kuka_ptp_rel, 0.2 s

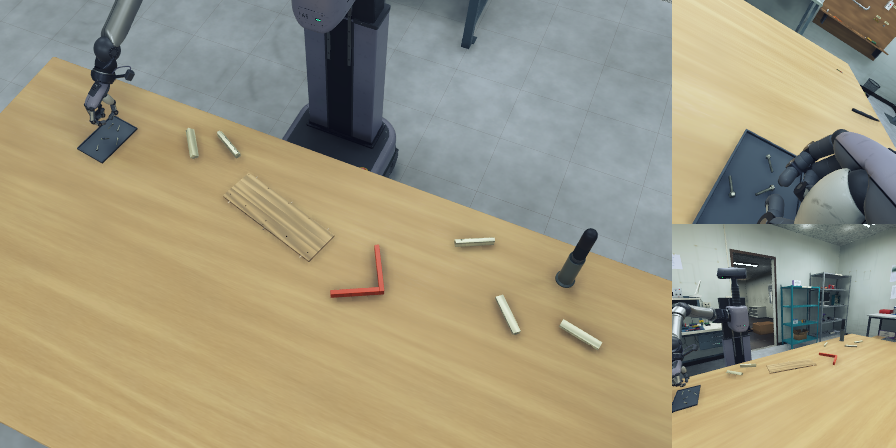R joints 123 54 16 72 -35 -17 5, 591 -410 54, 10 28 -95, 94 -35 0, 4, tips 15 28 90, 15 51 92, 5 37 62, -9 34 55. Torso joints 684. Base. Camera 1472 723 1552, -48 -23 -85, -42 91 -1

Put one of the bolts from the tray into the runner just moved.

PTP_REL {A1 -2.70, A2 -3.82, A3 -1.97, A4 -0.51, A5 1.83, A6 3.65, A7 4.49}
GRIP(3.9)
